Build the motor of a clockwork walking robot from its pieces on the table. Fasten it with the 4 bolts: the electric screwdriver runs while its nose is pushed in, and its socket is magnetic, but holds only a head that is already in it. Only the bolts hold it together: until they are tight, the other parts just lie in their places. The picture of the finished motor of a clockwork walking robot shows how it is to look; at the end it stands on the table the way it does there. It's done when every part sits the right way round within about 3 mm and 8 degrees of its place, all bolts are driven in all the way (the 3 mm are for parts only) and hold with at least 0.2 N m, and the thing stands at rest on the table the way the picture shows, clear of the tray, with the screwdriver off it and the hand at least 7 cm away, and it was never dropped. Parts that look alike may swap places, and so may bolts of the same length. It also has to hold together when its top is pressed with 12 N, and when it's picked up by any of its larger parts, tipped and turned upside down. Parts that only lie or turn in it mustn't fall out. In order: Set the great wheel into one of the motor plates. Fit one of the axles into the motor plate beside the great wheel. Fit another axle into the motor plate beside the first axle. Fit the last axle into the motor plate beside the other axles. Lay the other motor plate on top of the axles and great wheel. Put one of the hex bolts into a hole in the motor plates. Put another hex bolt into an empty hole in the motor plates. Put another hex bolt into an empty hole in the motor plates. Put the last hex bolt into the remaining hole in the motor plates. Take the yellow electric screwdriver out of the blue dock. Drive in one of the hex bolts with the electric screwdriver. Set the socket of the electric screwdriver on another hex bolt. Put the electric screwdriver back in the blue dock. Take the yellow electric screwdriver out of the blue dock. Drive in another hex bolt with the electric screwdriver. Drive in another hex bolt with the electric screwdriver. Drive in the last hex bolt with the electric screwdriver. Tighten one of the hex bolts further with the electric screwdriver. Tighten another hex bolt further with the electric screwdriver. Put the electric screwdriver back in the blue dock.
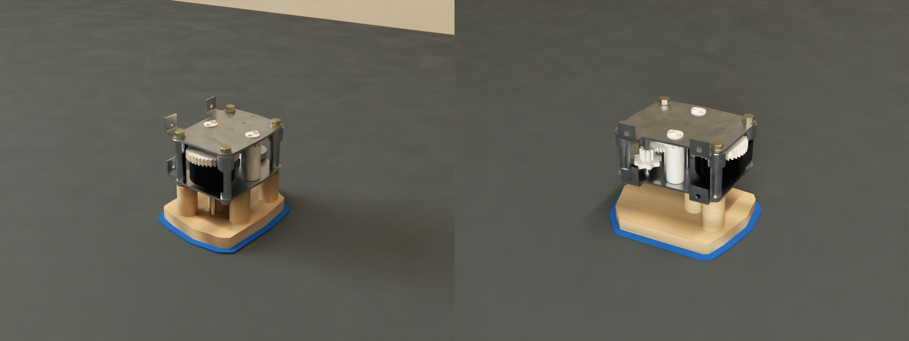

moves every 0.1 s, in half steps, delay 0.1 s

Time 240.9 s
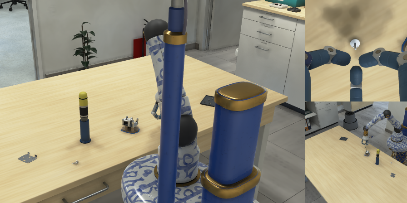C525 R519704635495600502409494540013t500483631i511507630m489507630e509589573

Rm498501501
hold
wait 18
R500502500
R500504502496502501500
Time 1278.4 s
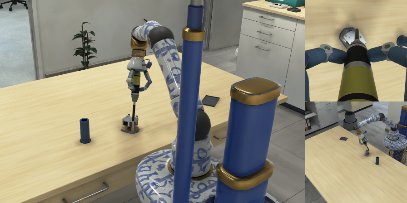C525 R488674641495591459401492494029t500478632i523511632m483510632e513600590

hold
hold
hold
Rm520490484
Rt500515490
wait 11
Ri479488486
hold
hold
hold
hold
hold
hold
hold
hold
hold
hold
Rm521490484
hold
hold
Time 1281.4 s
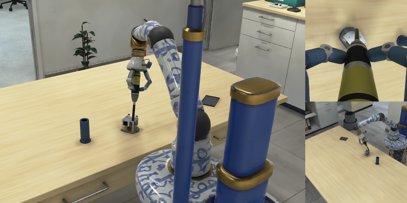C525 R488674641495591459401492494029t500478632i523511632m484511632e513600590

hold
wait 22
R500492500i479487486
R500484498
R504476493511500498500
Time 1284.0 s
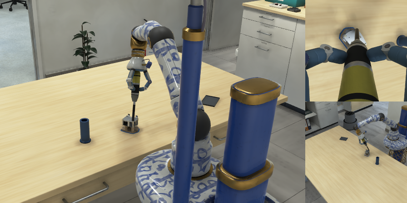C525 R488673641495591459401492494029t500478632i523511632m484511632e513600590

R508474483529500496500
R510476474542500495500
R511482470548500494500
R510490475543500493500
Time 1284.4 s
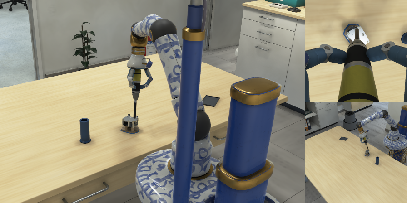C525 R489669638497597476400495493029t500478632i524511632m484511632e515589578

R506496481528500494500
R504502491515500497500i478488485
hold
hold
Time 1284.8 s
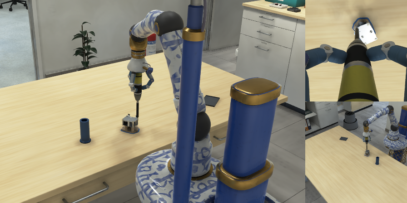C525 R491669635500600499400500492029t500478632i524510632m484511632e518580564

hold
Ri478489485
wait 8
Rm519490484
hold
hold
hold
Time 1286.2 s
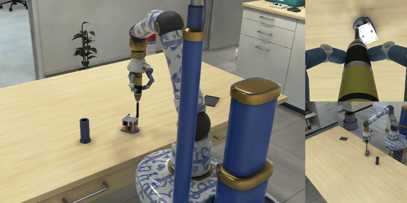C525 R491669635500600499400500492029t500478632i524511632m484511632e518580564

hold
hold
hold
hold
hold
hold
hold
hold
Rm519489484
hold
hold
hold
hold
hold
hold
hold
hold
hold
Ri478490485
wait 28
R500500502
R500504502
R500504502e490502500
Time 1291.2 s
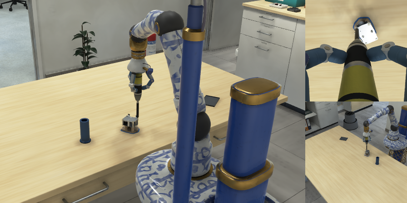C525 R491670635500600499400500492028t500478632i523511632m484511632e518580564

R500502500500492500500
R500500500500466500500
R498502500500444500500
R498502500500434500500
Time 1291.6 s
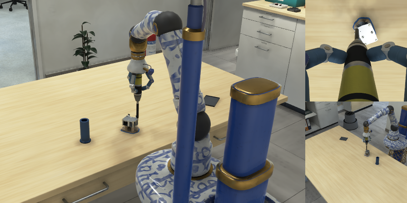C525 R491670635501600499402500481028t500478632i523511632m484511632e517580564

R498500498500434500500
R498498498500434500500
R498498498500434500500
R500498498500432500500
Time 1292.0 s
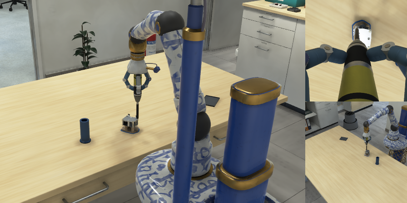C525 R491671635501600500422500437028t500478632i523511632m484511632e519580565

R500498498500432502500
R500498498500434502500
R498498498500442500500
R498500498500468500500
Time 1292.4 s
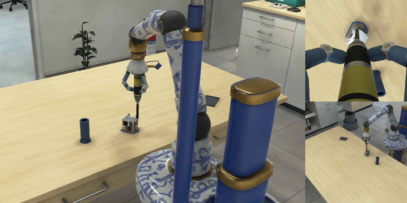C525 R491671635500600500463500407028t500478632i523511632m484511632e522580566

R500500500500490500500
Ri477490485
hold
hold
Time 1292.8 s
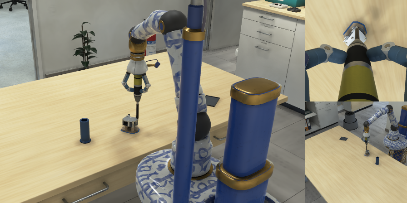C525 R490671635500600500477500403028t500478632i523511632m484511632e522580566

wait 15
R500504500
R500520500
R500528498
R500522498
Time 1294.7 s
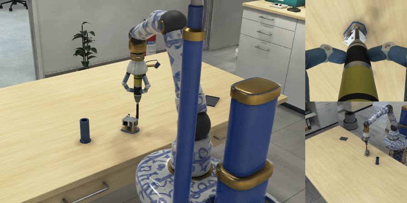C525 R491672635500600500477500403029t500478632i523511632m484511632e522580567

Rt500514491m518488485
hold
hold
Rm519488485
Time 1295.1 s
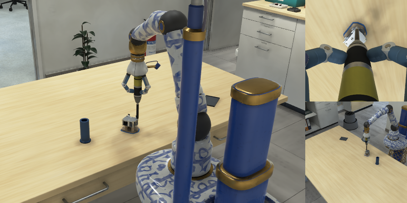C525 R491672635500600500477500403029t500478631i523511631m484511631e522580566

R500516502
R500506502
R500498500
R498492500i478490485
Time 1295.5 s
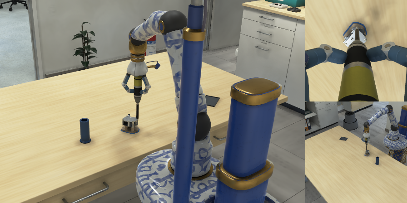C525 R491672635500600500477500403029t500478632i523511632m484511631e522580566

R498492500
hold
R500496500
hold
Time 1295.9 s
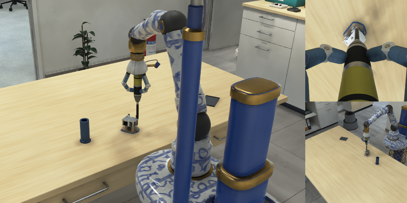C525 R491671635500600500477500403029t500478632i523511632m484511632e522580566

hold
hold
hold
Ri478489485
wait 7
Rt500515490
hold
Rm519489484
hold
hold
hold
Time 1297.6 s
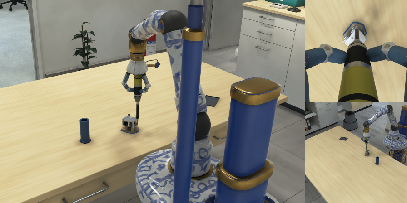C525 R491671635500600500477500403029t500478632i523511632m484511632e522580566

hold
hold
hold
hold
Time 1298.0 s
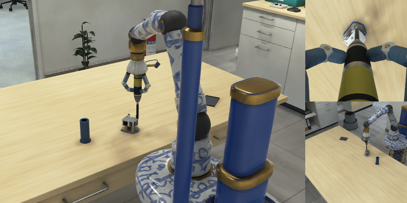C525 R491671635500600500477500403029t500478632i523511632m484511632e522580566

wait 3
R496498501500500498500
R490498500500500492500
R481500502499500485500
R475500503498500481500
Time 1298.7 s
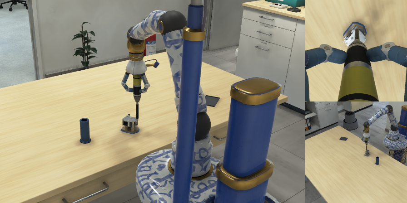C525 R490671635503600499477500403029t500478632i523511632m484511632e521580567

R473502502496500479500
R472502504497500477500
R473504502499500477500
R475504503498500479500i479488486m520489484
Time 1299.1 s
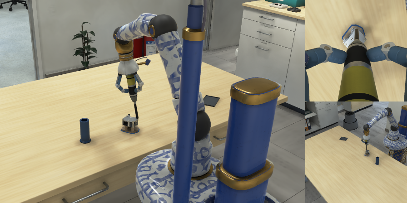C525 R484672636519598497477502403029t500478632i523511632m484511632e512585571

R477504503498500481500
R477506503498500483500
R481506502499500485500
R484506500499500487500
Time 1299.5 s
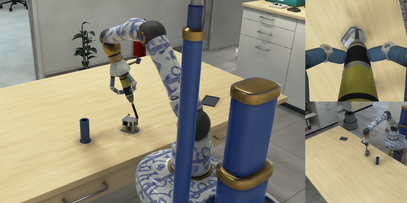C525 R480673636533594496477504403029t500478632i523511632m484511632e504592575

R487504501498500489500
R492502500500500492500
R496498501
hold
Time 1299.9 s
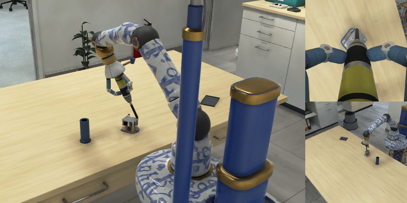C525 R477674636541591495477505403029t500478632i523511632m484511632e499596577

R500496500
Ri479488485
hold
hold
hold
hold
hold
hold
hold
hold
Rm519489484
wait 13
Rm520490485
hold
hold
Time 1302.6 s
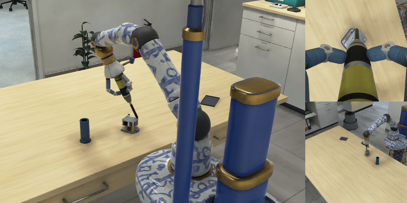C525 R477674636541591495477505403029t500478632i523511632m484511632e499596577

hold
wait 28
R500492500
R500484500500502500500
R500482500504512501500
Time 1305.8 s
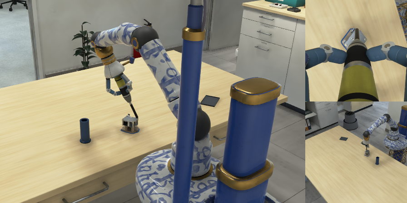C525 R477673636541591495477505403029t500478632i523511632m484511632e499596577

R502486502512526501500
R502490502518540502500e494496489
R502494502522552503500
R502494502524556501500
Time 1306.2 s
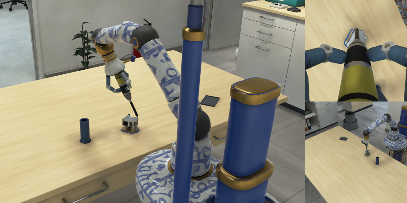C525 R477671637540592495460512409029t500478632i523511632m484511632e499596576

R503494503524558501500
R504494501524558503500
R504494501522558503500
R502494502522560503500
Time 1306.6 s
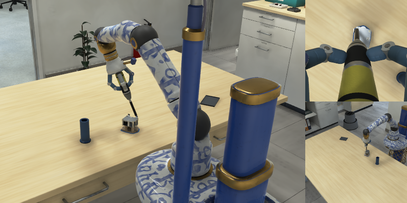C525 R477670637536593495426525438029t500478632i524511632m484511632e498595574

R502494502522560503500
R504494501522558503500
R504494501520558502500
R504494501520560502500
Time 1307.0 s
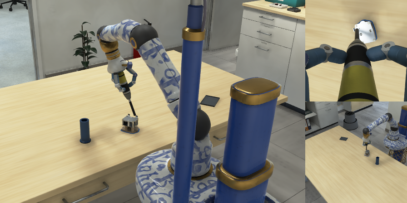C525 R478670638532595496407531481029t500478632i524510632m485511632e498593572

R504494501520560504500
R504494501518560504500e493496486
R502494500518560504500
R502496500518560502500
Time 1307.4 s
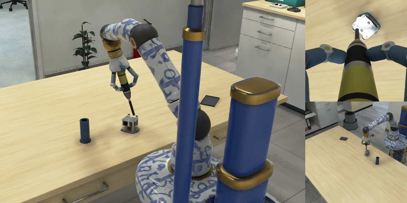C525 R478669638528596496408528528029t500478632i524510632m485511632e497593570

R504496499516560503500m519489485
R504496499516560503500
R502496498516562503500
R502494498516560503500
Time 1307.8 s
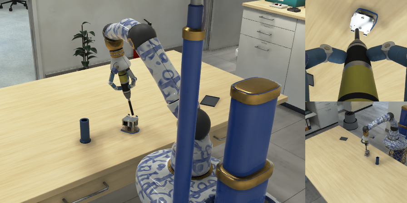C525 R479669638524597497430520568029t500478632i524510632m485511632e496592567

R504494501516560503500
R502496498513562505500
R502496498513562505500
R502496498513562505500
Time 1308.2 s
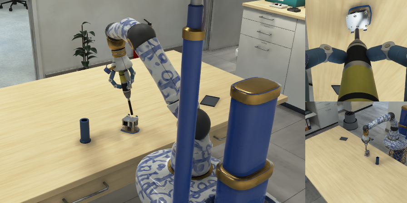C525 R479669638520598497468509594029t500478632i524510632m485511632e496591565

R502496498511562505500e490504490
R502496498509562504500
R500496498509560504500
R502496498511560505500
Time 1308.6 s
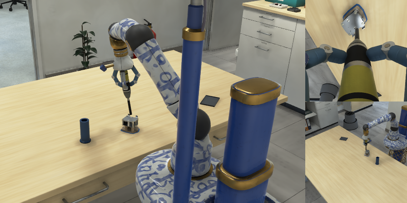C525 R479668638516599498514500599029t500478632i524510632m485511632e494592563

R502496500509562504500
R500496500507562504500
R500498500507562504500
R500498498509562504500
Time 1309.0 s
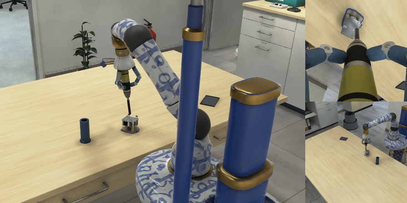C525 R479668638512599498557495582029t500478632i524510632m485511632e493592562

R500496498507562504500
R500496500507562506500
R500496502505562505500e485508493
R500496500503550503500
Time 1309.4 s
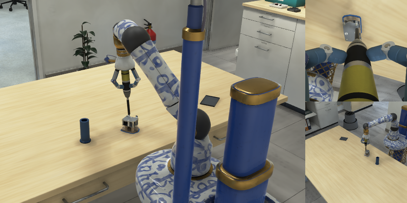C525 R479668638508600499588493547029t500478632i524510632m485511632e491592560

R500498500502524502500
hold
hold
hold
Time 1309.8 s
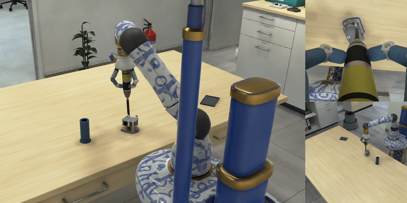C525 R479668638506600499597495526029t500478632i524510632m485511632e490593559

R500498500502506500500
R500498500502528502500
R500498500503552505500
R500498502503562505500
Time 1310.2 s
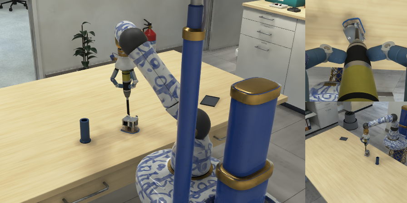C525 R479668638505600499598495517029t500478632i524510632m485511632e489594559

R500498500503562505500
R500500500501556504500
R500500500501548504500
R502502500502532502500
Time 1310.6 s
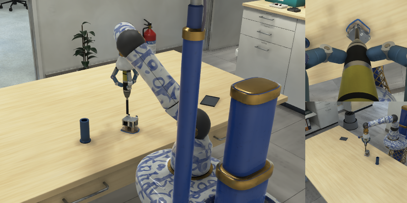C525 R479668638501600500596499472029t500478632i524510632m485511632e487595558

R500504500502516500500
R502502500500506500500
hold
hold
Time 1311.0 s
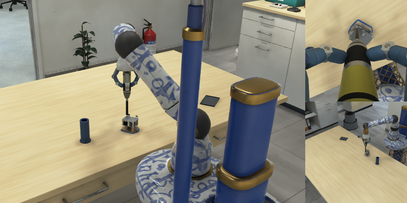C525 R479669638500600500590500457029t500478632i524510632m485511632e486596558

Rt500515489
hold
hold
hold
hold
hold
hold
hold
hold
Rm518489485
hold
Ri479488486
hold
hold
hold
hold
hold
hold
hold
hold
hold
hold
hold
hold
hold
hold
hold
hold
hold
hold
hold
hold
hold
hold
hold
hold
hold
hold
hold
hold
hold
hold
hold
hold
Rm518488485
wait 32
R500498500
R498502500
R498504500
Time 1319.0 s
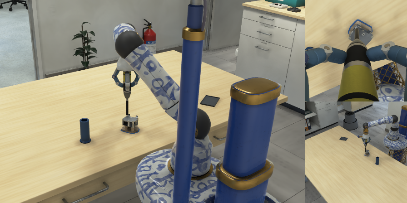C525 R479669639500600500590500457029t500478632i523510632m484511632e486596558

R500504498
R502500498500488500500
R502498498500462500500e506496501
R502500500500442500500
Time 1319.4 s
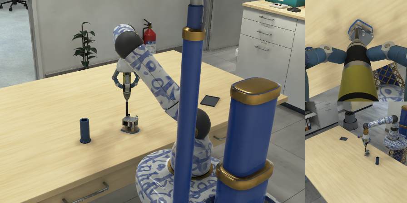C525 R479671638500600500592500460029t500477632i523510632m485511632e486596558

R502500500500434500500t500516489
R502500500500434500500
R504500501500432500500
R504496501500434500500
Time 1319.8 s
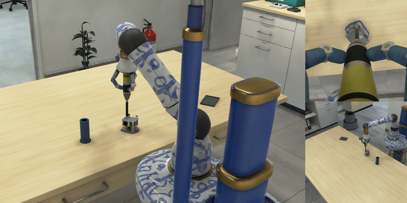C525 R479671639500600500600500506029t500478632i523510632m484511632e490593559

R504496501500434500500
R502498500500434500500
R502498500500434500500
R502498502500446500500
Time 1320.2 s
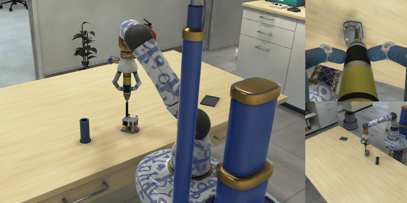C525 R480671639500600500585500553029t500477632i523510632m484511632e494591561

R502498502500472500500e502500502
R500498500
hold
R500498500500500500500
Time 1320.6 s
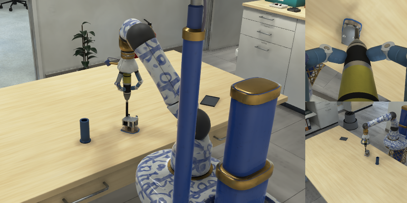C525 R480671639500600499569500572029t500477632i523510632m484511632e495590561

Rm518489485
hold
hold
hold
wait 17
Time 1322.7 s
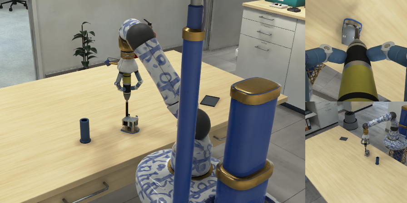C525 R480671639500600499569500572029t500478632i523510632m484511632e495590561

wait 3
R502508500
R502524500
R500526500
R500520500t500515491i477490485m517487485
hold
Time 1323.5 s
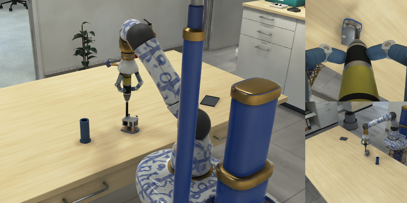C525 R480672639500600500569501573030t500477631i526508632m487513631e495590562

Rm515485486
hold
hold
R498514500
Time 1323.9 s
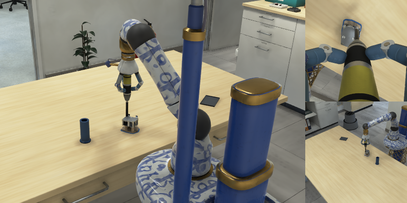C525 R480673639499600500569501573029t500477631i525508631m486513630e495590562

R498504500
R500496500
R500490498
R500494498
